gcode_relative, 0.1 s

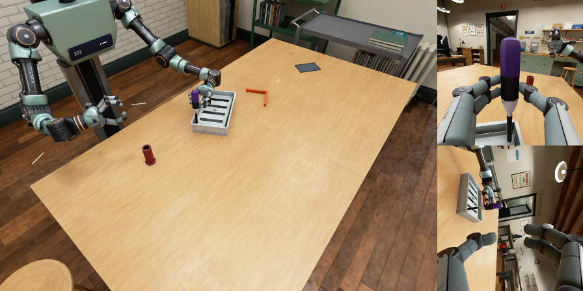R 583 -155 276, 35 94 4, 11 -8 99, 40, tips 0 -29 129, 12 28 131, -12 28 131. L 673 144 170, 33 -94 2, -94 -33 2, 24, tips 0 21 146, 12 -21 146, -12 -20 146. Base. Camera 1371 -516 877, -45 53 -72, 77 64 -1

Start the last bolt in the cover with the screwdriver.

T1 G91 G1 X0.0 Y0.0 Z0.0 A0.0 B0.0 C0.0 S40.6
T2 G91 G1 X-0.8 Y0.1 Z0.0 A0.0 B0.0 C0.0 S9.3
